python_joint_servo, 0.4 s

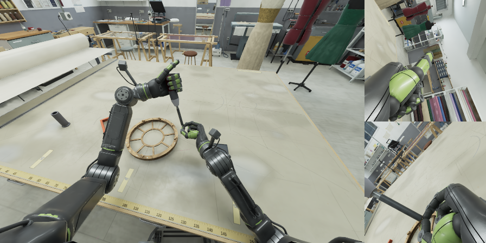R joints 6 13 -32 127 -6 -48 110, 469 3 965, 47 87 -14, 86 -49 -13, 0, tips 17 41 105, 19 54 107, 7 45 63, -10 43 56, -22 42 51. L joints 42 11 -14 95 98 -58 63, 509 -7 1175, -37 -87 34, -89 43 15, 0, tips 65 -95 79, 23 -33 64, 5 -30 63, -11 -29 64, -29 -45 75. Torso joints 394. Base. Head 0 45. Camera 104 0 1365, 70 0 -71, 0 -100 0
right.servo_j([0.104, 0.220, -0.558, 2.220, -0.103, -0.845, 1.920])
right.gripper.move(0.000)
right.move_thumb(0.017, 0.041, 0.105)
right.move_index(0.019, 0.054, 0.107)
right.move_middle(0.007, 0.045, 0.063)
right.move_ring(-0.010, 0.043, 0.056)
right.move_little(-0.022, 0.042, 0.051)
left.servo_j([0.725, 0.193, -0.249, 1.654, 1.706, -1.008, 1.094])
left.gripper.move(0.000)
left.move_thumb(0.065, -0.095, 0.079)
left.move_index(0.023, -0.033, 0.064)
left.move_middle(0.005, -0.030, 0.063)
left.move_ring(-0.011, -0.029, 0.064)
left.move_little(-0.029, -0.045, 0.075)
torso.move(0.394)
base.move(0.000, 0.000, 0.000)
head.move(0.001, 0.787)

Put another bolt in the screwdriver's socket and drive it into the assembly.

right.gripper.move(0.003)
right.move_thumb(0.017, 0.033, 0.106)
right.move_index(0.018, 0.060, 0.107)
right.move_middle(0.007, 0.044, 0.069)
right.move_ring(-0.010, 0.041, 0.062)
right.move_little(-0.021, 0.040, 0.056)
left.servo_j([0.728, 0.195, -0.250, 1.655, 1.704, -1.008, 1.096])
left.move_thumb(0.064, -0.096, 0.079)
left.move_index(0.022, -0.036, 0.061)
left.move_middle(0.005, -0.034, 0.057)
left.move_ring(-0.012, -0.033, 0.058)
left.move_little(-0.029, -0.045, 0.074)
